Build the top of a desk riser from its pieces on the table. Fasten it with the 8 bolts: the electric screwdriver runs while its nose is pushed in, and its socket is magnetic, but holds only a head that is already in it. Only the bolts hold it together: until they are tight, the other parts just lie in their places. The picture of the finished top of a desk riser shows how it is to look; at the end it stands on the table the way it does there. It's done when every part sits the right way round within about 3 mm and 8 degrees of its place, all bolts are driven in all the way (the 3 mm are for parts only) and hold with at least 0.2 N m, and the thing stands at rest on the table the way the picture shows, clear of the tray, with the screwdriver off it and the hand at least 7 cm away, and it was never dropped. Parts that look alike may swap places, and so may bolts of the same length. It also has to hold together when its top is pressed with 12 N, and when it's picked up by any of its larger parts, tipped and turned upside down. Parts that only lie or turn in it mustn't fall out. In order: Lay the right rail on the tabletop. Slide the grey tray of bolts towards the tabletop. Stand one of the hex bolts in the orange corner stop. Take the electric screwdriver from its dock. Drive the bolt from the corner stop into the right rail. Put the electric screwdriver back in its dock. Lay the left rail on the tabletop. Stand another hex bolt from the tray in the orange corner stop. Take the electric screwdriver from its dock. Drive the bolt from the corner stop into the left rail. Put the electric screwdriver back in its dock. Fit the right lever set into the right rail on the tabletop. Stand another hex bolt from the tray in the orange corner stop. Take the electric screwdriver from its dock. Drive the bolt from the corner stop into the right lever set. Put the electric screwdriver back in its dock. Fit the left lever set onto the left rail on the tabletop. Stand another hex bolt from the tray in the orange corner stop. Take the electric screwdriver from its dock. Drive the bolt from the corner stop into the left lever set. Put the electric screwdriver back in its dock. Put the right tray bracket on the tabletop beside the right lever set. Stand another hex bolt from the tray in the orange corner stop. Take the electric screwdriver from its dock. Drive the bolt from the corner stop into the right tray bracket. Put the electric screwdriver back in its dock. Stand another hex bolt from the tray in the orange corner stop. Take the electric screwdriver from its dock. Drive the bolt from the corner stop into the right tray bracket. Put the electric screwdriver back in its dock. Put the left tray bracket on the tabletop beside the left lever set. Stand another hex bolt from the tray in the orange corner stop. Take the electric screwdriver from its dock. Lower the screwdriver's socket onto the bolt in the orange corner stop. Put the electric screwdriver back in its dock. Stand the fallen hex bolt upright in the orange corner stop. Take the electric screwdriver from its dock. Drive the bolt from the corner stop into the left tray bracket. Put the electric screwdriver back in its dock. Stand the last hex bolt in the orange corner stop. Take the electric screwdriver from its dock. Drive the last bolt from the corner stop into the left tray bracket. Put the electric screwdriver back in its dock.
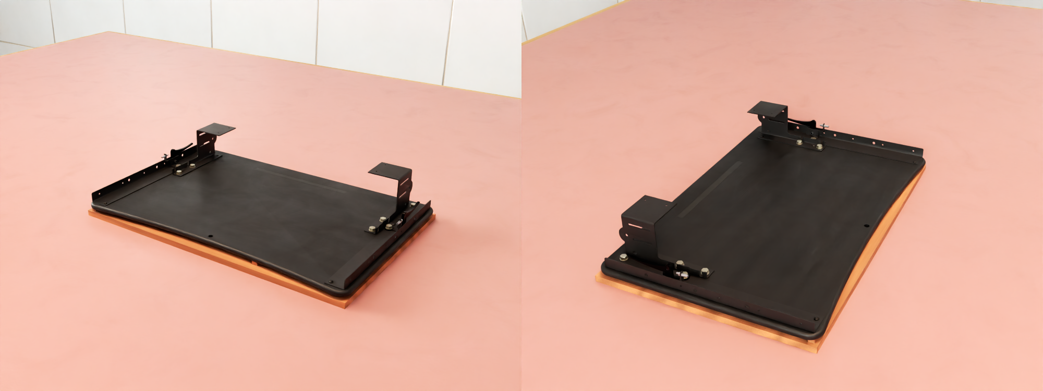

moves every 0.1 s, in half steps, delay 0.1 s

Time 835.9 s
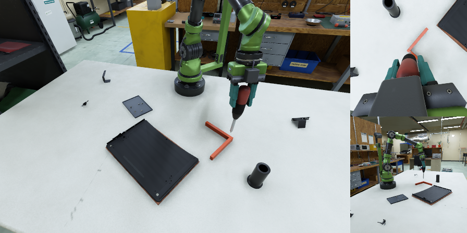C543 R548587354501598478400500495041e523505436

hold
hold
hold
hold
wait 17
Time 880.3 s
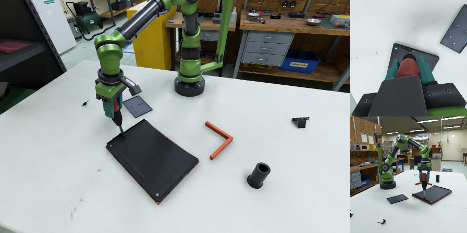C543 R442598362478597504530502595041e508516410

hold
hold
hold
hold
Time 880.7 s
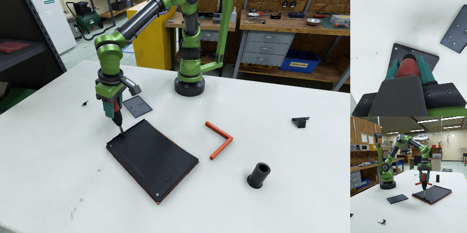C543 R442598362478597504530502595041e508516410

hold
hold
hold
hold
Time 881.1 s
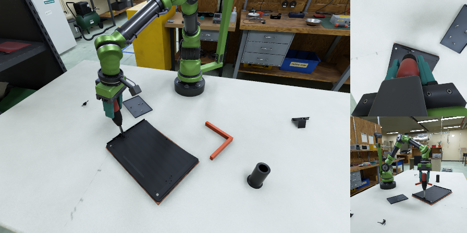C543 R442598362478597504530502595041e508516410

hold
R502508501
hold
R500508500
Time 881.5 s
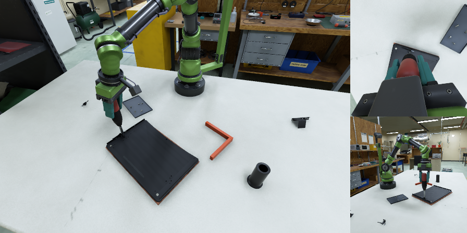C543 R442598362478597504530502595041e508516410

R500508500
R502508501
R502510501
hold
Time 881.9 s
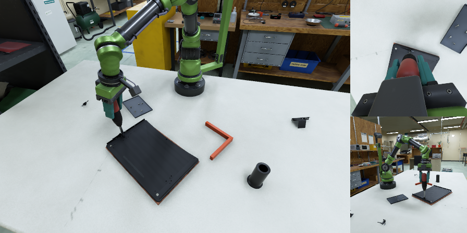C543 R442598362478598504530502595041e508516409

hold
hold
hold
hold
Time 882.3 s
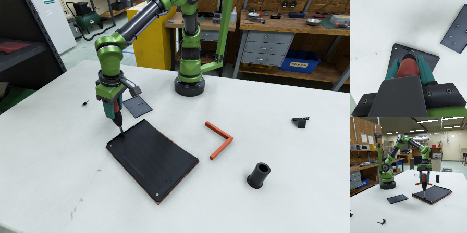C543 R442598362478598504530502595041e508516409

hold
hold
hold
hold
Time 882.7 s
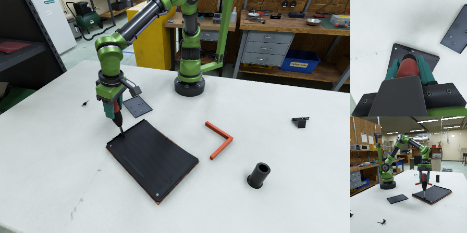C543 R442598362478597504530502595041e508516409

hold
hold
hold
hold
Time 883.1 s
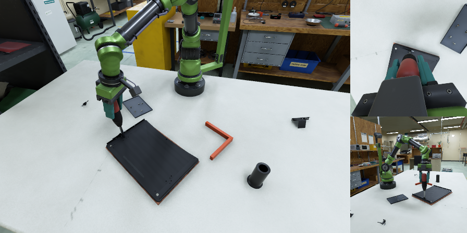C543 R442598362478598504530502595041e508516409

hold
hold
hold
hold
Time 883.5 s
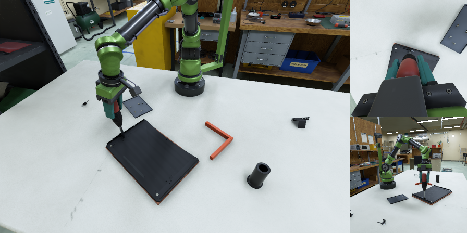C543 R442598362478598504530502595041e508516409

hold
hold
hold
Re510508487
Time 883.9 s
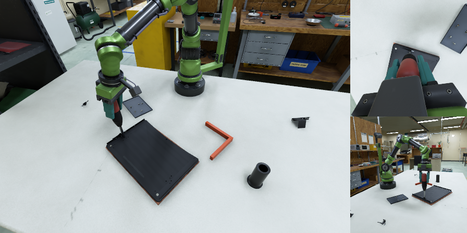C543 R442598362478598504530502595041e508516409

R502506501
R502502501
R502496501
hold
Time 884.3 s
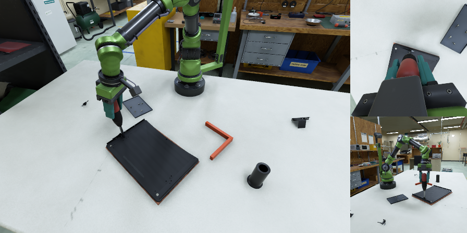C543 R442598362478597504530502595041e510516408

hold
R500504500
R500506500
R500508500
